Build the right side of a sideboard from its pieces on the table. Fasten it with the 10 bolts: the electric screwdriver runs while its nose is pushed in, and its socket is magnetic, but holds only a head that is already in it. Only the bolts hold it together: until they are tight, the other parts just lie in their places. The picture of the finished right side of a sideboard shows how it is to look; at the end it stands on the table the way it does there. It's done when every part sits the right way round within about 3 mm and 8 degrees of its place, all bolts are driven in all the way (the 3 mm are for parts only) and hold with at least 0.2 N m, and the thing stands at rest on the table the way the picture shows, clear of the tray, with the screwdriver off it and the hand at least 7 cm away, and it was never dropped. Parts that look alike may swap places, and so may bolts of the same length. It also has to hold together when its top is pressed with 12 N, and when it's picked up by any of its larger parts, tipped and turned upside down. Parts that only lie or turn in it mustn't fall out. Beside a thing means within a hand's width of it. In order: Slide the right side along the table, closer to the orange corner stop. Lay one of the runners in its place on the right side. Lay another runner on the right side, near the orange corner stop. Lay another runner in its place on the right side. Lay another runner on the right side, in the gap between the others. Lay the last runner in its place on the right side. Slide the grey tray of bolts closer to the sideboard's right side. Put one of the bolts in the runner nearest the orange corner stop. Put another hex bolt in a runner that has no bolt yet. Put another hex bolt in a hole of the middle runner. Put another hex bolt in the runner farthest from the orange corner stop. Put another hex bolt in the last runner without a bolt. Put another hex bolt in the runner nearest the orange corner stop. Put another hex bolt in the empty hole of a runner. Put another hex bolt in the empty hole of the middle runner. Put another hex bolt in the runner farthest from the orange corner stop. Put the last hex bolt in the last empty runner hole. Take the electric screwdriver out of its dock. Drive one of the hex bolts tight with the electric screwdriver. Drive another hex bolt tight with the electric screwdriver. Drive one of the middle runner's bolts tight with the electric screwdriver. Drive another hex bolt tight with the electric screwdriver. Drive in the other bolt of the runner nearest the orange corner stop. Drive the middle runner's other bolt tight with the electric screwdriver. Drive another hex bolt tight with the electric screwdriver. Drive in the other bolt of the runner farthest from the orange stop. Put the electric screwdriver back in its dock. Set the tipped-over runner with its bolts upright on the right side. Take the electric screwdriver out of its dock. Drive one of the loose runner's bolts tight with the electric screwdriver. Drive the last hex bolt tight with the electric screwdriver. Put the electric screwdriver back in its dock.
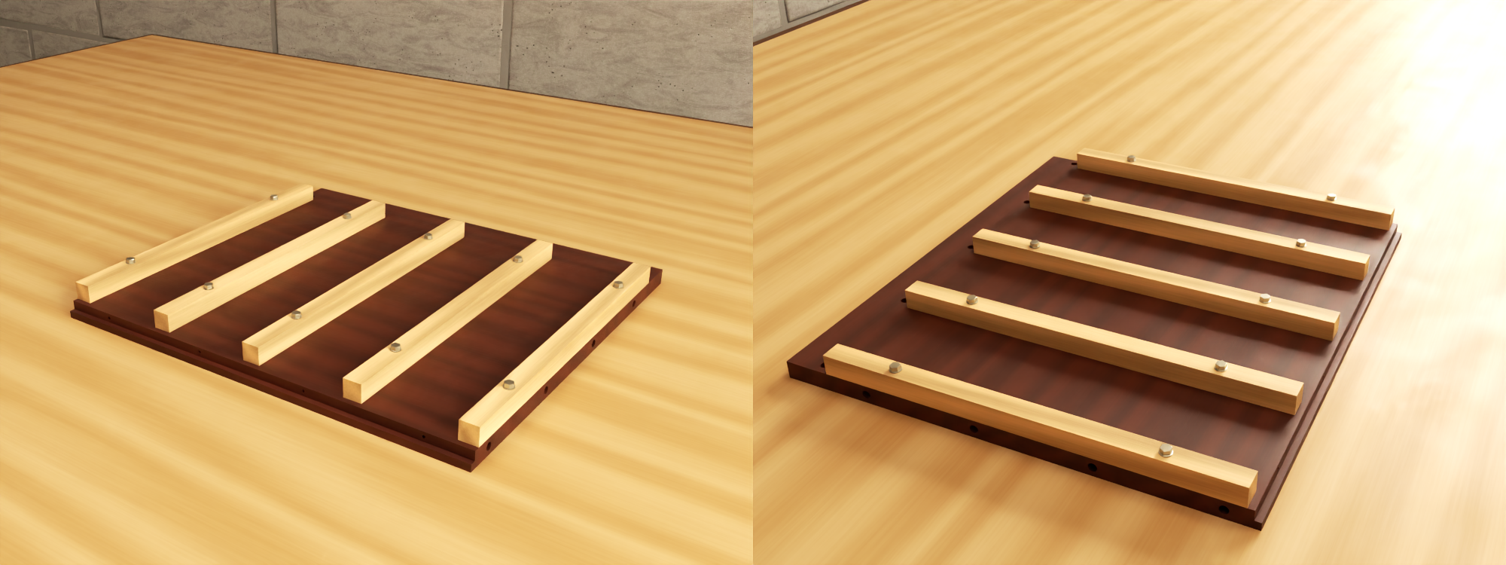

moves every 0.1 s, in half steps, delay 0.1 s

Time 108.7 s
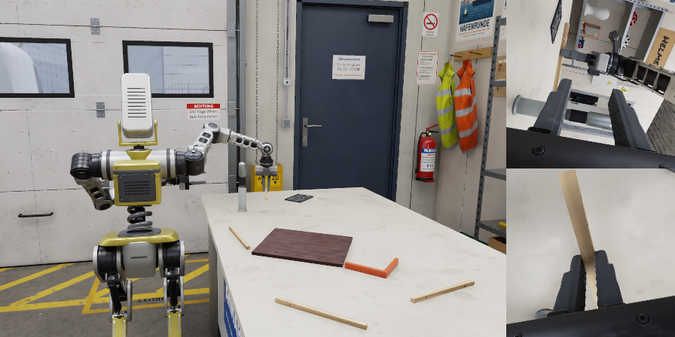C511 R515624755500600500600500499012e447549746 L439606752598500521499400501040e323625709

hold
hold
R500500500
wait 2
B499500500
B495500500
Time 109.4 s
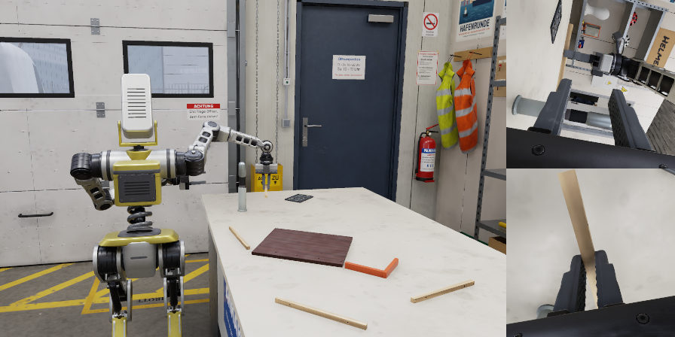C511 R515622755500600500600500499012e447548746 L439606752598500521499400501040e323625709

B489500500
B482500500
B476500500
B470500501
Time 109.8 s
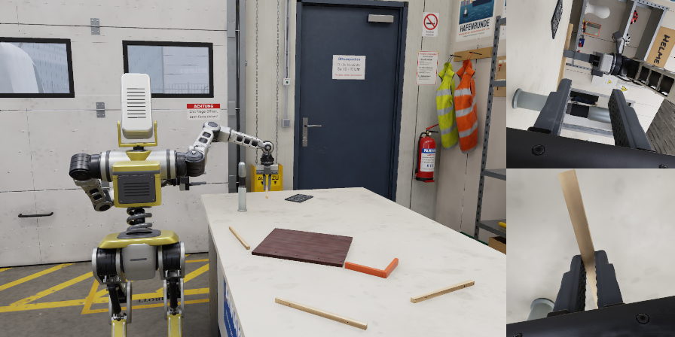C511 R517622750500600500600500499012e448548741 L440606746598500521499400501040e324625705

B464500501
R500498500 B459500500
B454500500
B449500501
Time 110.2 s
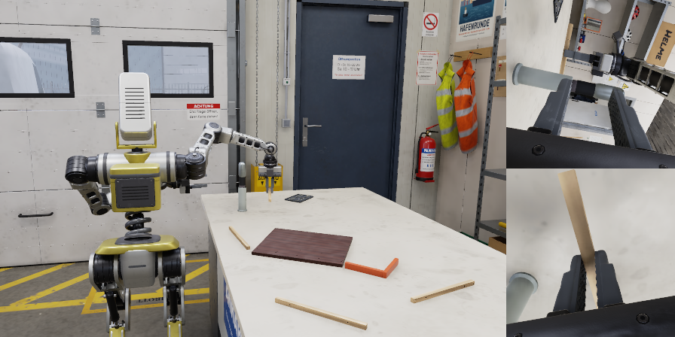C511 R520622736500600500600500499012e451548726 L443606732598500522499400501040e327625690

R500500500 B445500501
B441500501
B437500501
B435500501
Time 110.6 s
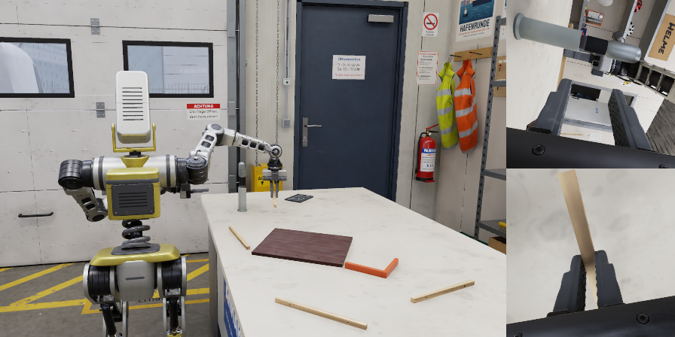C511 R525622709500600500600500499012e456548703 L449606705598500522499400501040e332625666

B433500500
B431500500
B429500501
B429500501
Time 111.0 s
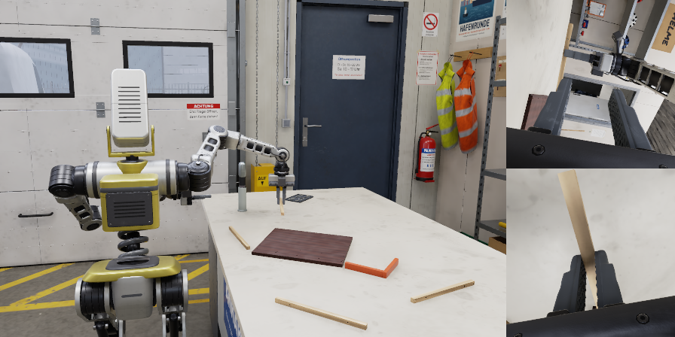C511 R532622680500600500600500500012e462548673 L456606675598500522499400501040e339625636

L499500502 B429500501
B430500501
B431500501
L500500500 B432500501
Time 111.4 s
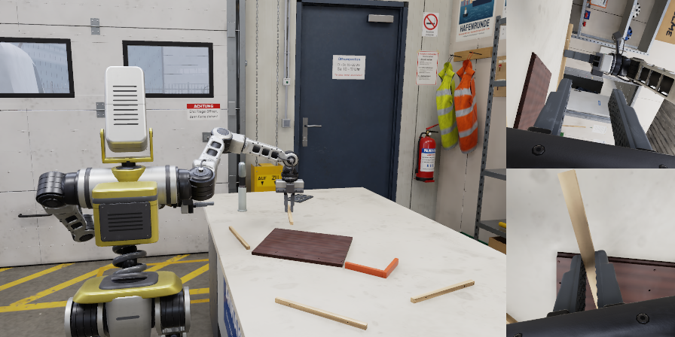C511 R539622649500600500600500500012e469548643 L462606645597500522499400500040e346625605

B435500501
B438500501
R500500500 B441500500
B445500500
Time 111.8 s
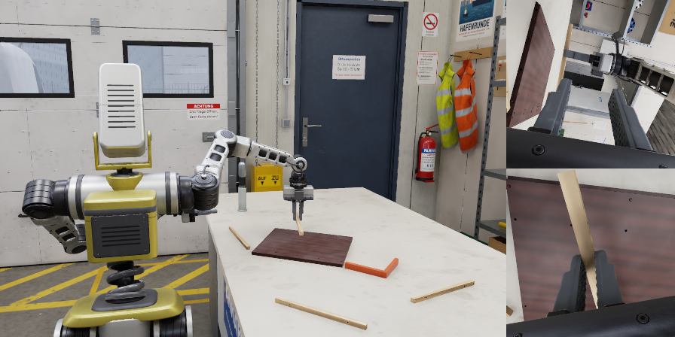C511 R545622621500600500600500500012e475548614 L468606617597500523499400500040e352625576

B450500501
B455500501
B459500500
B464500500
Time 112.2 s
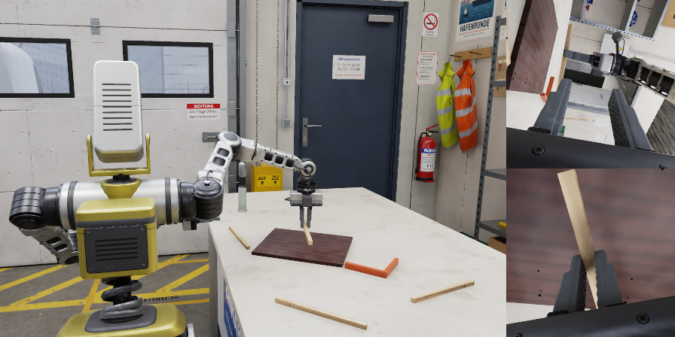C511 R550622600500600500600500500012e480547592 L473606596597500523499400500040e357625554

B471500501
L500500500 B477500501
B483500500
B489500500
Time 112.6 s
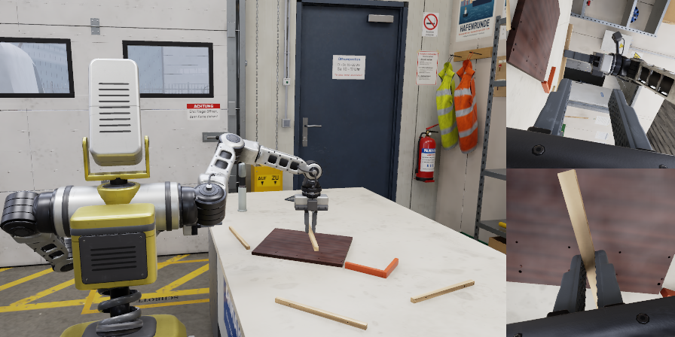C511 R552622588500600500600500500012e483547579 L476606584597500523499400500040e360625540

hold
hold
hold
hold
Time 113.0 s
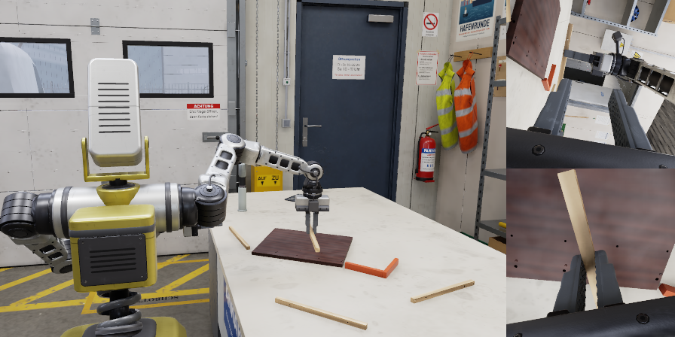C511 R553622587500600500600500501012e484548576 L476606582597500523499400501040e361625538

hold
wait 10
R497500500500498500500
R494498501500494500500
R489496501500490503500
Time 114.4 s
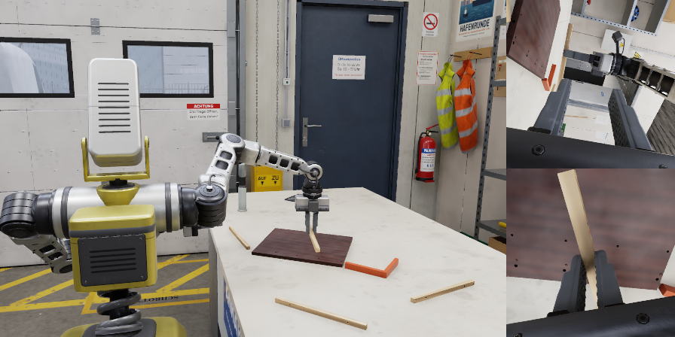C511 R552622587500600500600500502012e484547576 L476606582597500523499400501040e361625538

R482494500500482503500
R476492501500474503500
R470490502500468503500
R466490501501466506500
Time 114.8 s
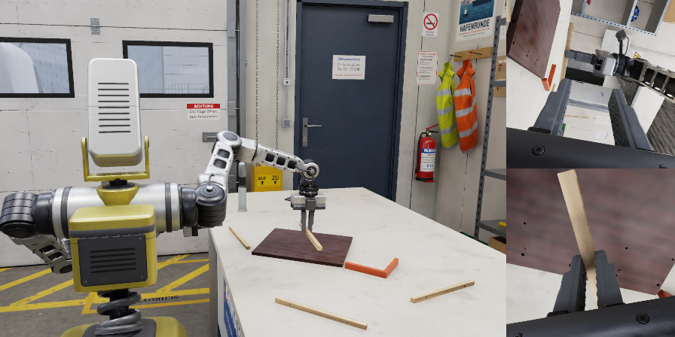C511 R548620587498600500598502518012e481546576 L476606582597500523499400501040e361625538

R465488502501466506500e480476489
R466490504500464503500
R468490502502464501500
R468490502500464503500
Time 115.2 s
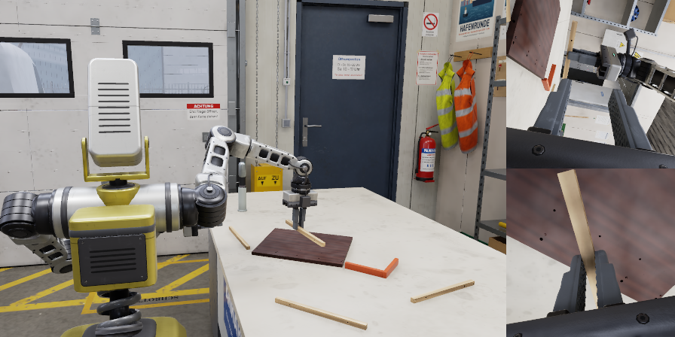C511 R540618588495600500590504544012e476541574 L476606582597500523499400500040e361625538

R468488502500464503500e480478486
R469488500502466501500
R469488500503466503500
R468490502502464501500
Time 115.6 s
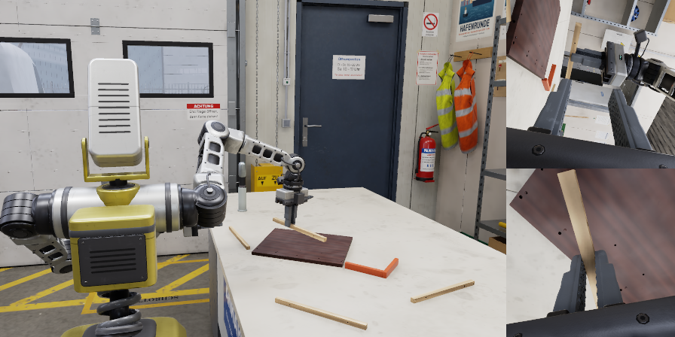C511 R533616588494600500574505567012e471537571 L476606582597500523499400501040e361625538

R470490502502464501500
R470490502502466501500
R470490502502466501500e479480485
R470490502501464498500
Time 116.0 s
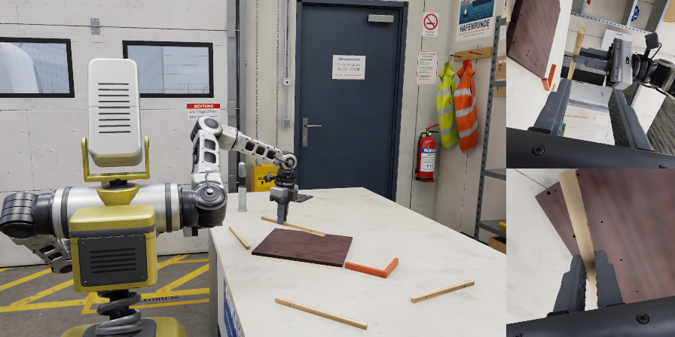C511 R526613588493600499553504584012e466534569 L476606582597500523499400500040e361625538

R470490502501464498500
R469490503501464498500
R470488502501466498500e478484480
R472488503501466498500
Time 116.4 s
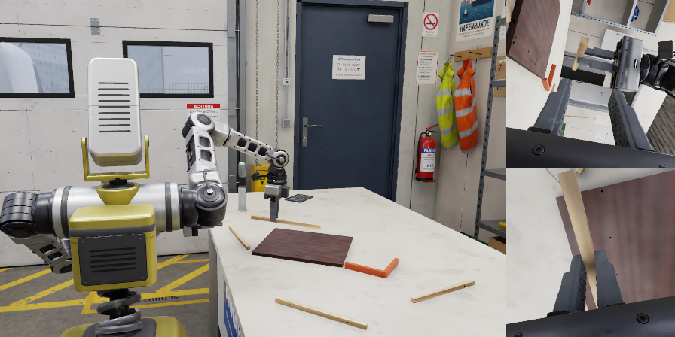C511 R520611589495600499528502596012e460530565 L476606582597500523499400501040e361625538

R472490503501464498500
R472490500503464497500
R472490500503466497500e478484477
R473490501500468497500
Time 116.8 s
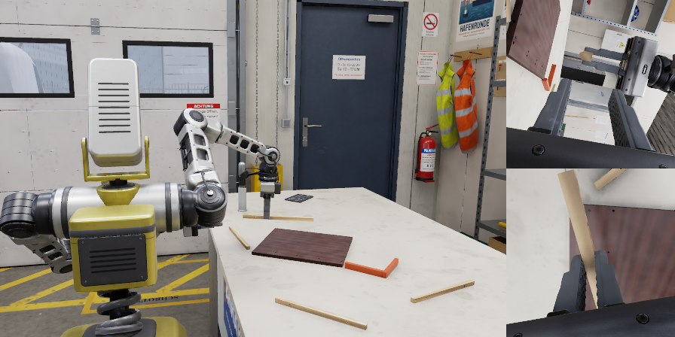C511 R513609589497600499501501600012e455527561 L476606582597500523499400501040e361625538

R477492502500470497500
R482492503501476498500
R486494501501484498500
R492498501501490498500
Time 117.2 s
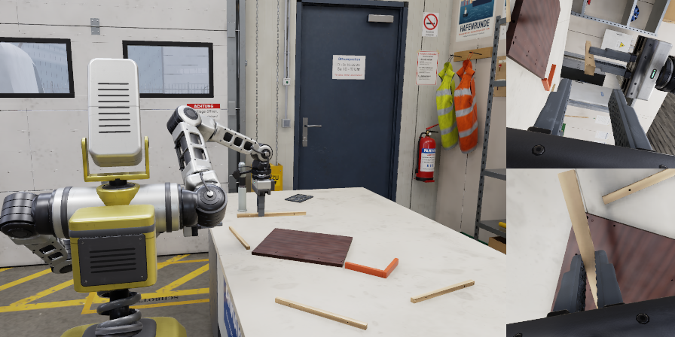C511 R509607590499600500480500598012e451525557 L476606582597500523499400500040e361625538

hold
hold
hold
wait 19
L506500502
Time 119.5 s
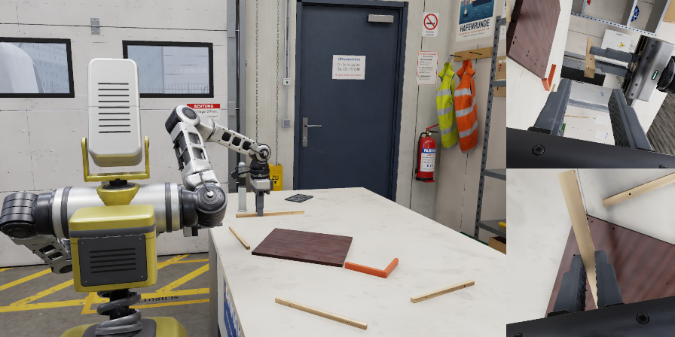C511 R508607590500600500477500597012e450525556 L476606582597500523499400501040e361625538

L515500504
L528500507
L538500510500500500497
L546500514
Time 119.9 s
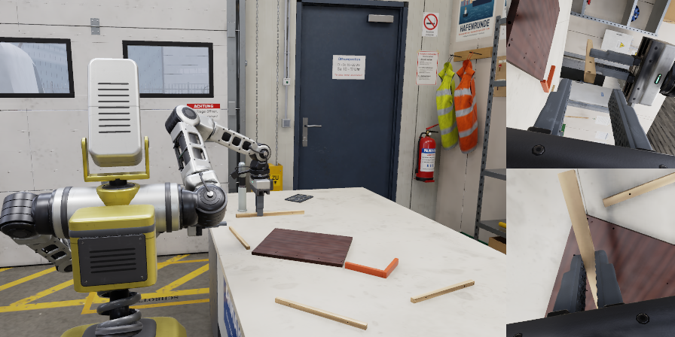C511 R508607590500600500477500597012e450525556 L481606583597499523499400501040e364624539

L548500513500498503495
L542500511
L534500509
L523500506
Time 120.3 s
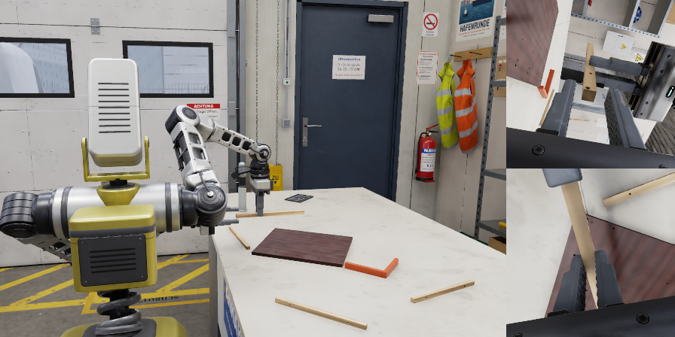C511 R508607590500600500477500597012e450525556 L490606585597500523500400500032e374621541

L515500504
L506500502
hold
hold
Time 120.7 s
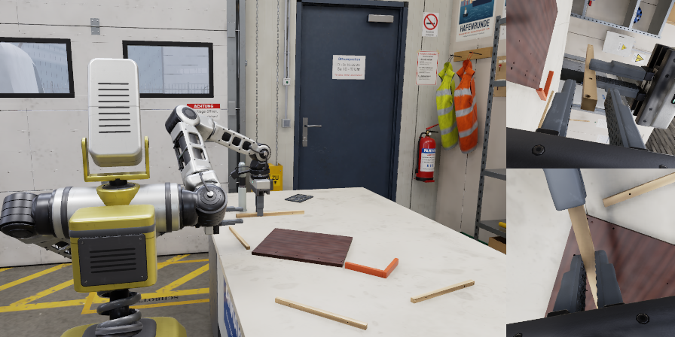C511 R508607590500600500477500597012e450525556 L494606586597501524500400501032e377620541

hold
L500500500500500500468
hold
hold
hold
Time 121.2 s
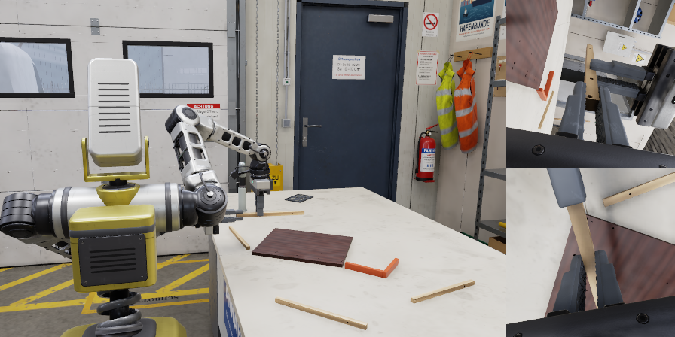C511 R508607590500600500477500597012e450525556 L494606586597501524501400500011e377620541

hold
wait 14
R500500500500498500528
hold
hold
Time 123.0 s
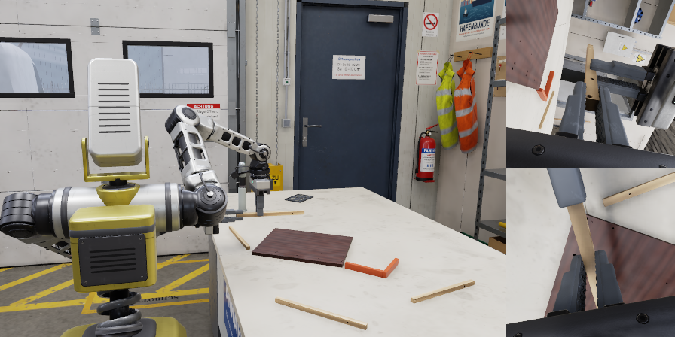C511 R508607590500600500477500597026e450525556 L494606586597501524501400500011e377620541

hold
L500502500487500497500
R501500498 L500502500449500487500
L500500500417500479500
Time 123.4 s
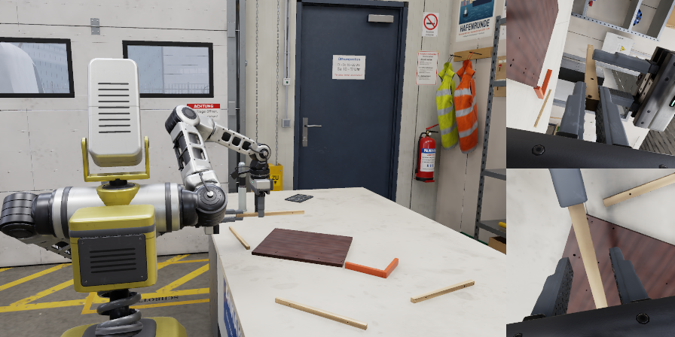C511 R508607590500600500476500597040e450525556 L494606586597501524500400505011e378620541

L500500500404500476500
L500500500401498476500
L500500500401498476500e508508491
L501500498402500475500e501502498
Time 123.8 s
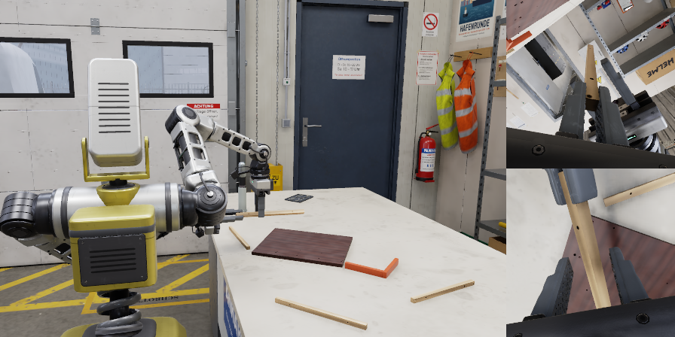C511 R508607590500600500476500597040e450525556 L494606586597501524482435574011e381625536

L500500500402500475500e499498502
L500500500414500479500
L500500500450500488500
hold
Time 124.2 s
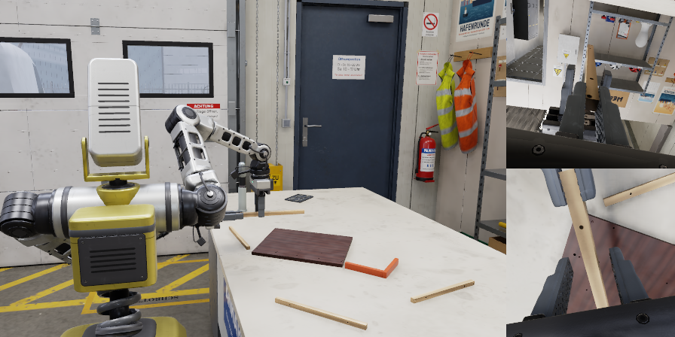C511 R508607590500600500476500597040e450525556 L494606587597501523477498597011e382625536

hold
R498500499500500500460
hold
hold
